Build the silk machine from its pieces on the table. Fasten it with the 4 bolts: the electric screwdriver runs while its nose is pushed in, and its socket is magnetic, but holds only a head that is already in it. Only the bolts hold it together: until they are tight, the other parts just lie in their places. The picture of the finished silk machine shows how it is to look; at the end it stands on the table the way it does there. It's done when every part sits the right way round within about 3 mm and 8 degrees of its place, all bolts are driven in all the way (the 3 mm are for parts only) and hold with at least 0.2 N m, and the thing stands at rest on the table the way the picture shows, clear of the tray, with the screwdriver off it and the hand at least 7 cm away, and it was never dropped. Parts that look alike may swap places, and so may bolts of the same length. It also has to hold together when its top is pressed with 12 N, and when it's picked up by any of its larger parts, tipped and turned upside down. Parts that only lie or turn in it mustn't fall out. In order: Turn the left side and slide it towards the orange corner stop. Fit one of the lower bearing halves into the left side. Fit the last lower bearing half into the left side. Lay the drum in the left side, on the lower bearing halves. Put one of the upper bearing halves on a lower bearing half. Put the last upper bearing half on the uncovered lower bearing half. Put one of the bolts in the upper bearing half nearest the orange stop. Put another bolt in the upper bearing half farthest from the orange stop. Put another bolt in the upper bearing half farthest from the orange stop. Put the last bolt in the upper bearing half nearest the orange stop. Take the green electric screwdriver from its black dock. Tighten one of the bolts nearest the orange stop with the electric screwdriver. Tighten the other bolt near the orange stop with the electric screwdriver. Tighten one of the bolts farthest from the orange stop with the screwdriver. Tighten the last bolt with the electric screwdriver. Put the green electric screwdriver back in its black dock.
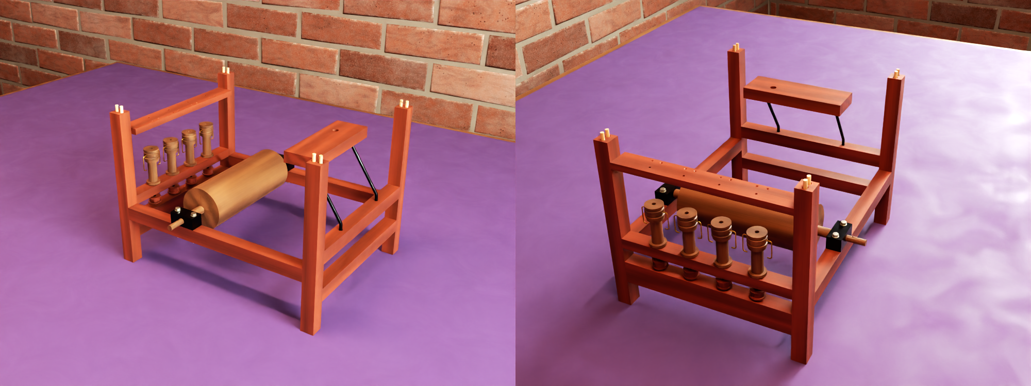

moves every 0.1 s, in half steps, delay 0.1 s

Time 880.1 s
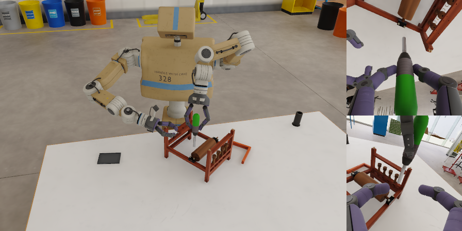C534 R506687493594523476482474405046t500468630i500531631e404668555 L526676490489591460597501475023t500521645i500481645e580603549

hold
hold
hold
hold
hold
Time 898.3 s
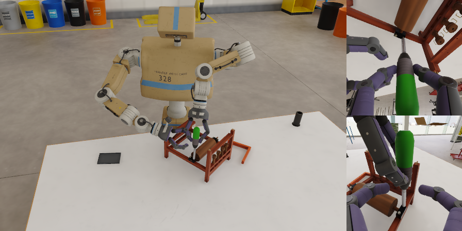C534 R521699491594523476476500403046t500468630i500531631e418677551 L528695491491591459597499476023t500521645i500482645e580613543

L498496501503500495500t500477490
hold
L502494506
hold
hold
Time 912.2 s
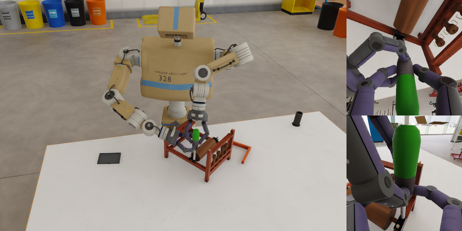C534 R530703489594523476476500403023t500480629i500519629e427678549 L527697490493591460597497476023t500521645i500482645e578614542

R501502502 L499502504
hold
hold
hold
hold
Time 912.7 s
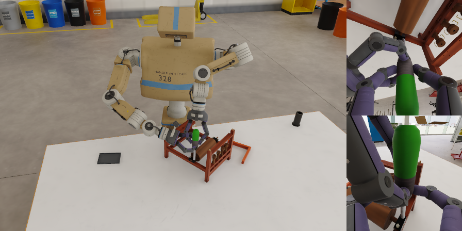C534 R530703489594523476476500403023t500480629i500519629e427678549 L527697491493591460597497476023t500521645i500481645e578614542

L501502504
Le494498502
hold
R502500501
hold
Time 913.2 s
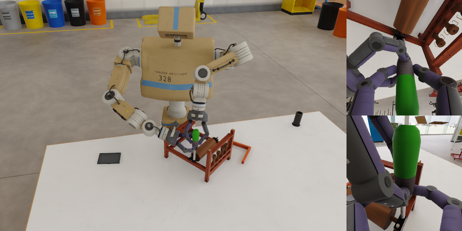C534 R530703489594523476476500403023t500480629i500519629e427678549 L527697491493591460597497476023t500521645i500481645e577613542

hold
hold
R503502503
hold
Rt500514493 L501502502
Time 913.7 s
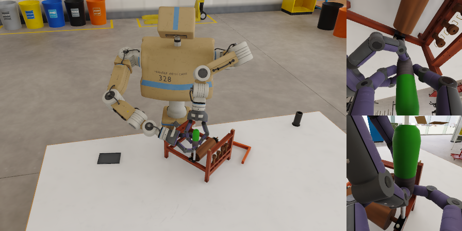C534 R530703489594523476476500403023t500480629i500520629e427678549 L527697491493591460597497476023t500521645i500482645e577613542

R501502502
hold
hold
hold
hold
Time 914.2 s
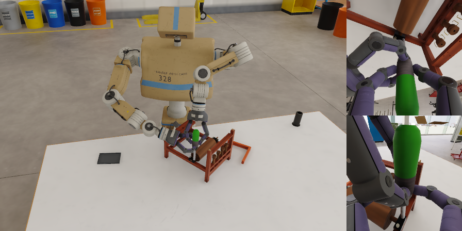C534 R530703489594523476476500403023t500480628i500520629e427678549 L527698490493591460597497476023t500521645i500481645e577613542

Ri500479489 Li500531485
hold
hold
hold
hold
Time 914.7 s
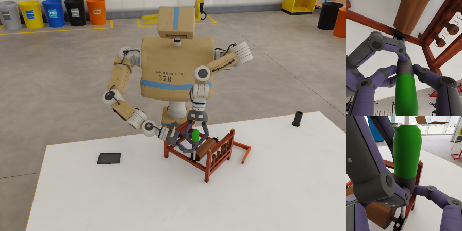C534 R530703489594523476476500403023t500480628i500520629e427678549 L527698490493591460597497476023t500521645i500481645e577613542

hold
hold
hold
hold
Lt500477490
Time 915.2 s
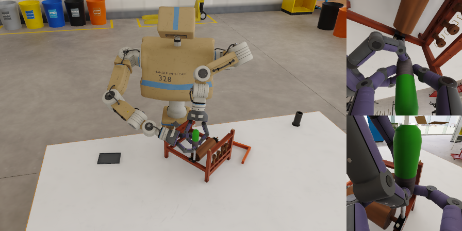C534 R530703489594523476476500403023t500480628i500520629e427678549 L527698490493591460597497476023t500521645i500481645e577613542

hold
hold
hold
hold
hold
